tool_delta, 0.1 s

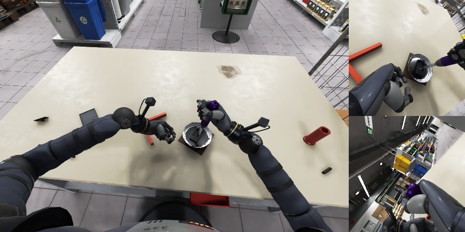R 66 378 322, -97 -23 -2, -1 -6 100, 0, tips 35 60 105, 20 36 72, 6 35 71, -9 32 64, -22 31 61. L 2 533 282, 72 50 -48, -17 -55 -82, 4, tips 18 -34 106, 18 -61 108, 6 -43 74, -10 -41 66, -22 -39 60. Base. Camera 1360, 0 80 60, 100 0 0

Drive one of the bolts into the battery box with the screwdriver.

R499499500500499500500t499511493i501509481m501507481r500511488l499511488 L500500500500500500499t500499500i500500500m500500500r500500500l501500499 B500500500
